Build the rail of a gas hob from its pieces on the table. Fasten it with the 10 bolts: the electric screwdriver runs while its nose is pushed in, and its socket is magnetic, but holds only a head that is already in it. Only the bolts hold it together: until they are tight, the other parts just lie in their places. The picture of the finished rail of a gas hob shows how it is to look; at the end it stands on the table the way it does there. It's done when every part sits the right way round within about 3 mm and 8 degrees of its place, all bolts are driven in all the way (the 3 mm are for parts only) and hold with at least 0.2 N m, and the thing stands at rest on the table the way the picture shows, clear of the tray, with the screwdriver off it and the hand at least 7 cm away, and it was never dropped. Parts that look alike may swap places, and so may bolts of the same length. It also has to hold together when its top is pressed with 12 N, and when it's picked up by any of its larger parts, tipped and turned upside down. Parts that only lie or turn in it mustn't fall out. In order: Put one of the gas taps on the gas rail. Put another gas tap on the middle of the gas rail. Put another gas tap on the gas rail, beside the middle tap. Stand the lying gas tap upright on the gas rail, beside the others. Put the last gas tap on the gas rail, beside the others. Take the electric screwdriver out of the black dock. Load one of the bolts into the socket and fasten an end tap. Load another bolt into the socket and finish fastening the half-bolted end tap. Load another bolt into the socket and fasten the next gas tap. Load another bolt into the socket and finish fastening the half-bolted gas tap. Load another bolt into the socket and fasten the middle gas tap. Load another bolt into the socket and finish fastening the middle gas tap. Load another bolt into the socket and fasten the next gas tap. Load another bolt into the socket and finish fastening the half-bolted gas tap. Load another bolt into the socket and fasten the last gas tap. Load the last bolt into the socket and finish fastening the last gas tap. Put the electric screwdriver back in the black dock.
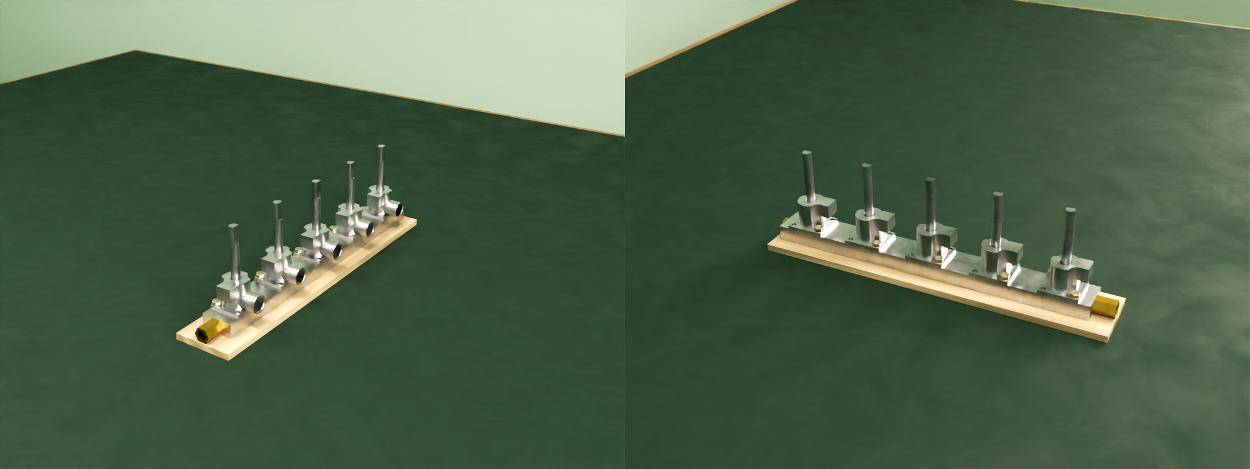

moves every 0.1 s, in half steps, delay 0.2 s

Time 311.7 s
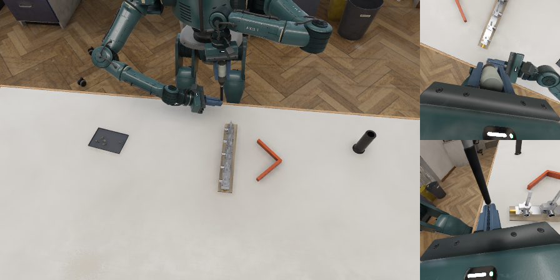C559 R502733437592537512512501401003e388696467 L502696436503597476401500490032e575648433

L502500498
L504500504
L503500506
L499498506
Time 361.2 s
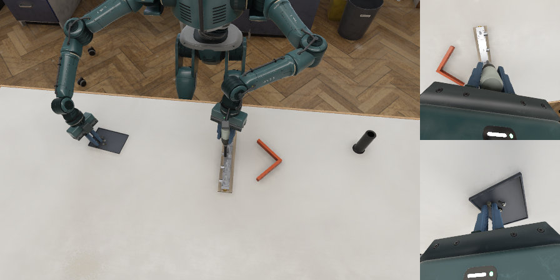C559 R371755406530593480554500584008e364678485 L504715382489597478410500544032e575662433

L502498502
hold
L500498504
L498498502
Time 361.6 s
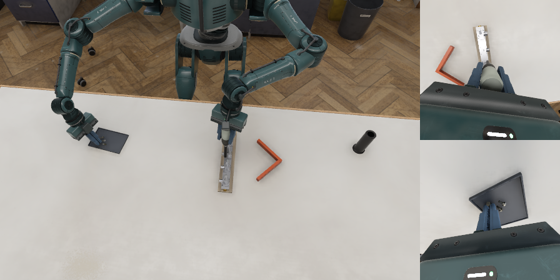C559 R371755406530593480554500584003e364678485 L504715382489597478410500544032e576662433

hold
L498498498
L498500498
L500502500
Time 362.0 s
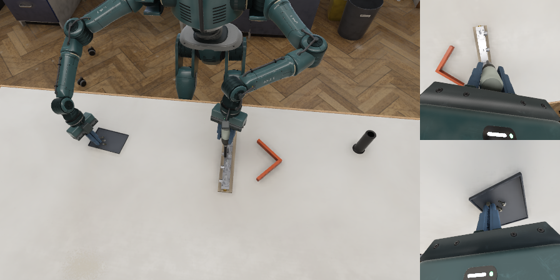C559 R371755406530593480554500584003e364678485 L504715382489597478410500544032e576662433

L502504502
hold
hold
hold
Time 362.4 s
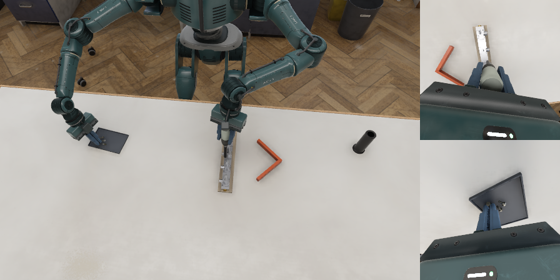C559 R371755406530593480554500584003e364678485 L504716382489597478410500544032e575663433

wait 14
R502490502 L500502500
R506472501502498502500 L500510500
R520464502503490506500 L500512502
R543474505505478511500 L500512502
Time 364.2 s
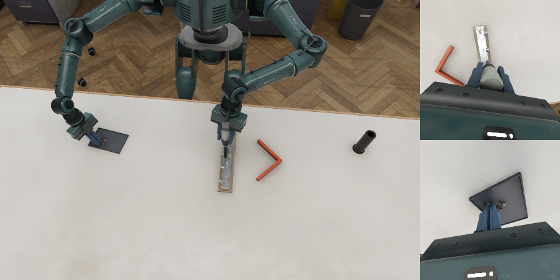C559 R371754406530593480554500584003e364677485 L504717382489597478410500544032e575663433

R557486508508472515500 L500514500
R561490507508470515500
R561492509506468517500
R563492509506468517500
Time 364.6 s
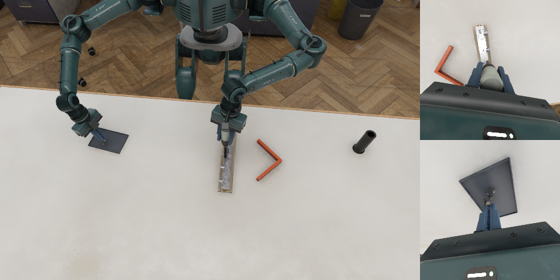C559 R379748407525596488542501591003e364674484 L504718382490597478410500544032e575663433

R563492507506468517500 L502512500
R561492507504468518500e515490472
R563492507502468518500
R561492505500468516500
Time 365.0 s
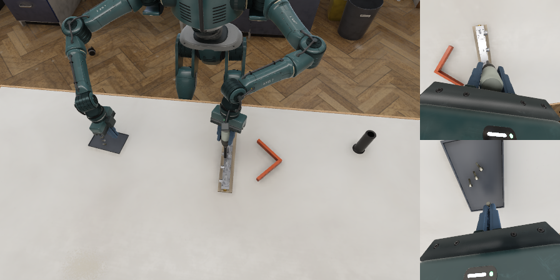C559 R393747409514599497518501598003e366673479 L504718382490597478410500544032e575663433

R563492505500468516500
R563492505500468518500
R563492505498468518500e526492463 L500510500
R561490503496470517500
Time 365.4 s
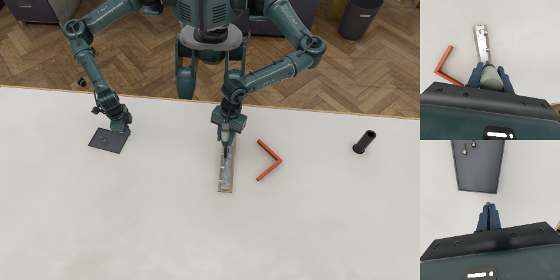C559 R406744410501600499494501600003e370672473 L504718382489597478410500544032e575663433

R561490503496470517500 L500510500
R563490503494468517500
R563490501494468517500 L500512500
R563490501492468517500
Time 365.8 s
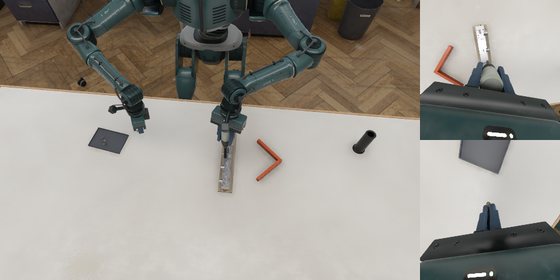C559 R420742411488599495470501595003e376671465 L504718382490597478410500544032e575664433

R562490499492470515500
R563490501492470515500
R564490501489468513500e544490467
R566490500487468514500
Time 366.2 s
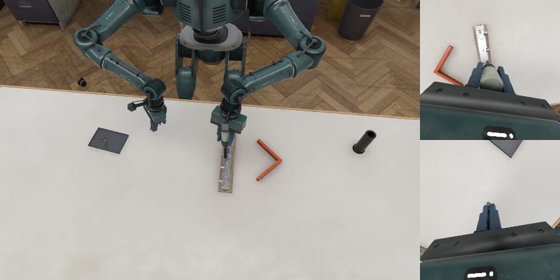C559 R435740412477596483445502583003e387670456 L504718382490597478410500544032e575664433

R566490500487468514500
R566488498487468512500 L500512500
R566488498487468510500
R566488500485468510500
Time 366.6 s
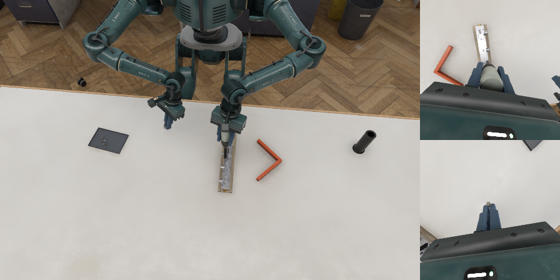C559 R448738412473592470428502569003e395669451 L504718382490597478410500544032e575664433

R566490498483468510500 L502510502
R568488498485470510500
R568488500485470508500 L500512500
R568488500483468506500 L500512500
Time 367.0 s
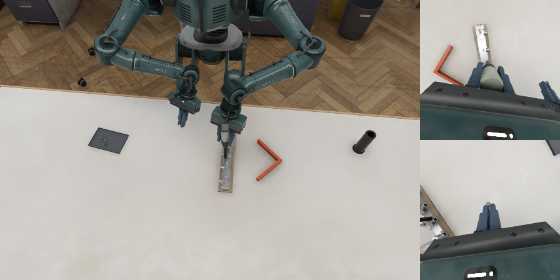C559 R462735412476585453413502549003e406668446 L504719382490597478410500544032e575664433

R570488500483466506500
R570488498482468504500e549488488
R570488498482470502500
R570488500482468502500
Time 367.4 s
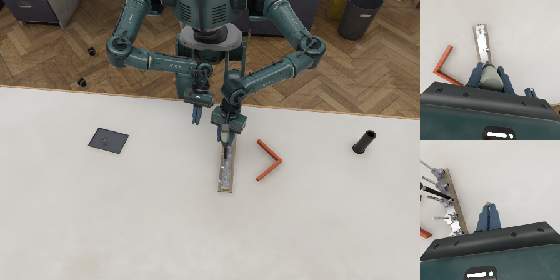C559 R478732412485577438404502527003e417667442 L504719382490597478410500544032e575664433

R571488502482468502500
R573488502482468500500
R571488502484468498500
R569488504484470498500
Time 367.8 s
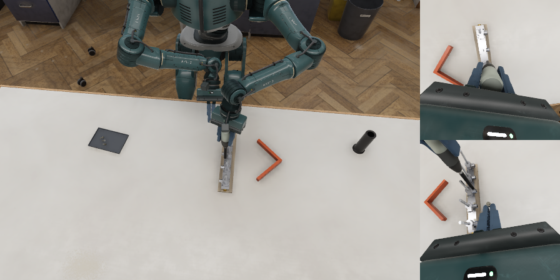C559 R493729412499567426400502503003e427665441 L504719382489597478410500544032e575665433

R559494503486474498500
R541508503490482499500
R520516502496490498500
R506516499
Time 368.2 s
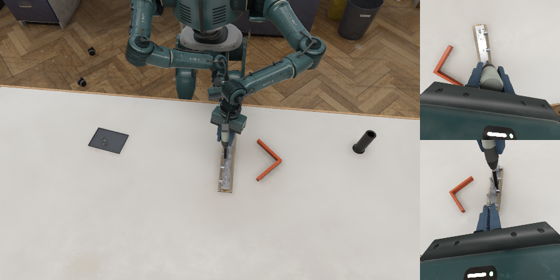C559 R509728413519557420402502479003e435665441 L504719382489597478410500544032e575665433

R500512498
R500510498
R500508500 L502508500
R500506500 L500500502e502492500
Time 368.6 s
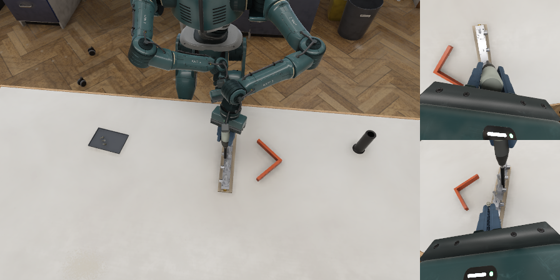C559 R510730413521556420403503476003e435667441 L504719382489597478410500544032e575665433

R500506500 L500496502
hold
hold
hold
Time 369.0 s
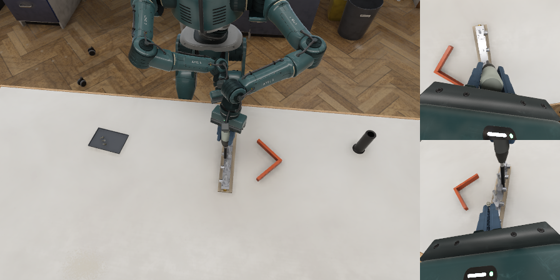C559 R510731413521556420403503476003e435668441 L504718382490597478410500544032e575663433

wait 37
L500498500
L500492500
L500480500
L500464500
L500458500
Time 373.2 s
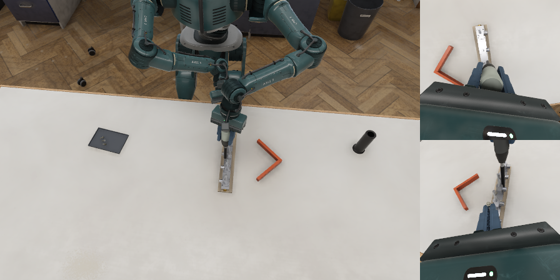C559 R510731413521556420403503476003e435668441 L504718382489597478410500544032e575663433

L502458500
R498496500 L502446500
R494482501 L500432500
R474478503 L494428515500504500500
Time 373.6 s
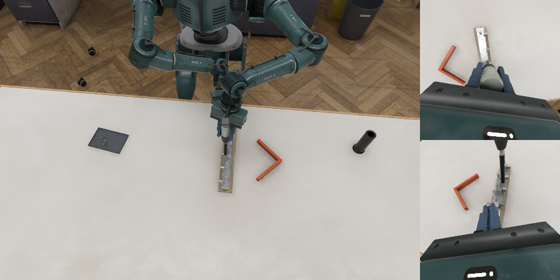C559 R510731413521556420403503476003e435668441 L504710382489597478410500544032e575660433

R448486506498500500500 L486430536500508500500e502464504
R438496507 L478448555500512500500
R438500507 L472464570500516500500
R448502506 L470476576500518500500
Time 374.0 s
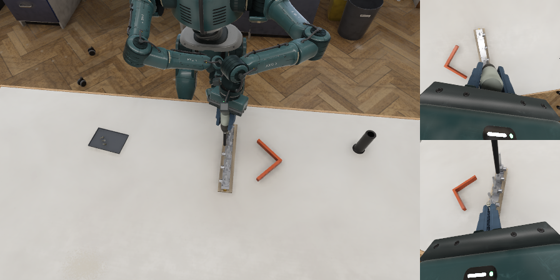C559 R504728414521556420403503476003e430665441 L502695386489597479412500547032e576653433

R464500504498502500500 L469478578500518500500
R480500502 L470480576500518500500
R492500501500500500500 L472482570502518500500
L480492553502512500500e494488499
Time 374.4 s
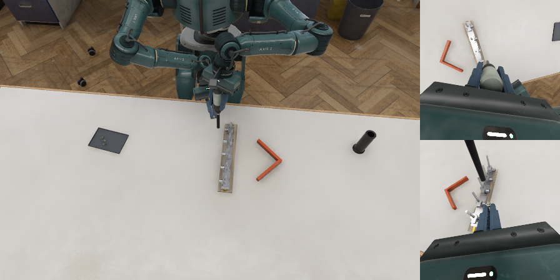C559 R493728415521555419403503476003e420663441 L496689402486597480418500558032e576650433

L488504532500508500500
L496508515
hold
hold
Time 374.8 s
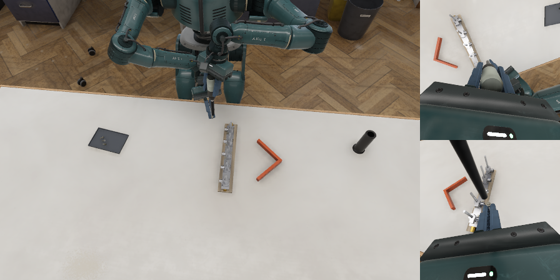C559 R492728415521555419403503477003e419663442 L492687414484597481424501566032e575648433

hold
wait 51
L498504500
L498512498
L500512500
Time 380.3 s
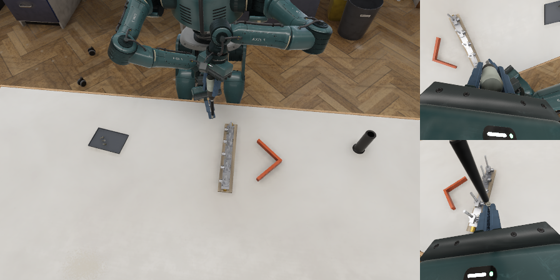C559 R492728415521555419403503476003e419663442 L492688414484597481425500566032e575649433

L500510500
L500508500
L500506502
L502502500500488500500
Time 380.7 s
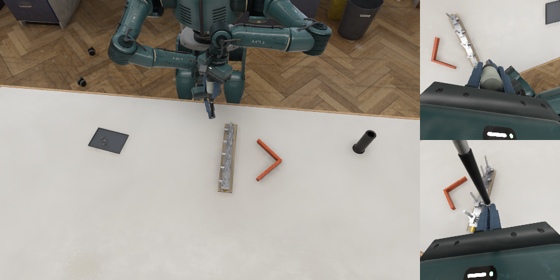C559 R492728415521555419403503476003e419663442 L491691414484597482425500566032e575650433

L502502500500472500500
L502502500500464500500
L502500500500464500500
L502500500500464502500
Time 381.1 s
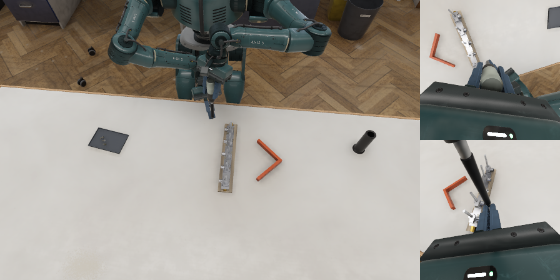C559 R492728415521555419403502477003e419663442 L492691414486597480419500558032e574650433

L502502500500464502500
L502502500500464500500
L502500500500464500500
L502500500500464500500e485488496
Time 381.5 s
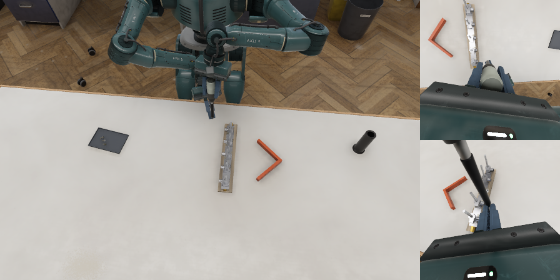C559 R492728415521555419403503477003e419663442 L492691413492597477406500533032e572649432

L502500500500464500500
R500498502 L502502500500464500500
L502502500500464500500
L502500500500464500500
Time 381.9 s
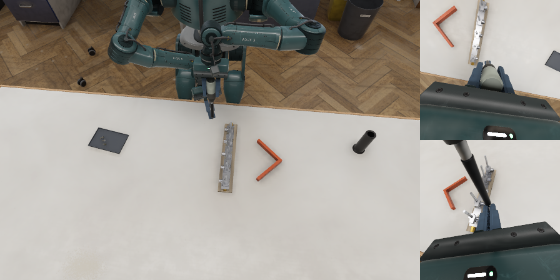C559 R492728415521555419403503476003e419662442 L492691413499597475400500506032e569647431

L502500500500464500500
L502498500500464502500
L502498500500464502500
L502498502498476500500
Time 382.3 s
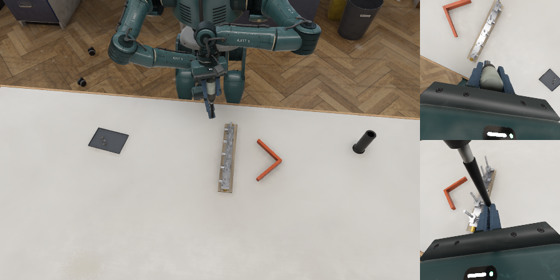C559 R492728415521555419403503476003e419663442 L492692412506597476402501478032e565647430

L500496502
hold
hold
L500496498
